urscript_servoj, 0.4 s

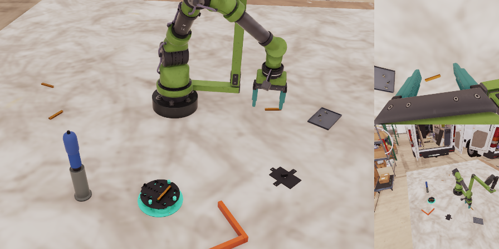R joints -25 32 64 123 -47 54 -81, 44 332 67, -9 1 -100, -6 -100 0, 80. Camera 1184 208 787, -80 -11 -59, -13 99 0
servoj([-0.4395, 0.5581, 1.1196, 2.1535, -0.8283, 0.9489, -1.4129])
rq_move(39)

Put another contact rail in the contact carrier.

servoj([-0.6719, 0.6915, 1.0416, 2.0595, -0.9345, 0.9585, -1.4345])
